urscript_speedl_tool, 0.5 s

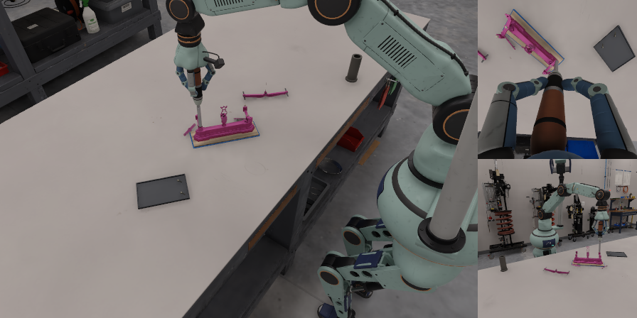R -130 611 857, -1 100 2, -88 0 -48, 22, tips 0 -25 145, 14 7 144, -15 7 144. Base. Camera 836, 0 73 69, 100 1 0

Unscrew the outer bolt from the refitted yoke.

speedl(in_tool([0.007, -0.001, 0.000, -0.03, 0.00, -1.67]), a=5)
rq_move(242)
set_thumb([0.000, 0.000, 0.000])
set_index([0.000, 0.000, 0.000])
set_middle([0.000, 0.000, 0.000])
set_base([0.000, 0.000, 0.000])
